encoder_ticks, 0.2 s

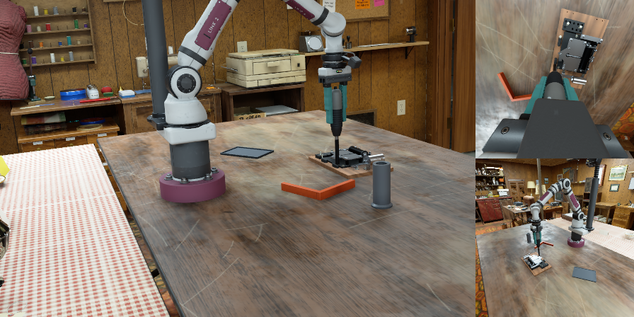R joints 3 28 99 -18 62 -115, 408 -24 151, 0 -2 -100, 99 11 0, 32. Camera -315 -1402 450, 29 92 -25, 95 -32 -7
2079,2369,3175,1845,2752,736,32

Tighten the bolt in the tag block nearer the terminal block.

2079,2368,3178,1846,2748,738,0
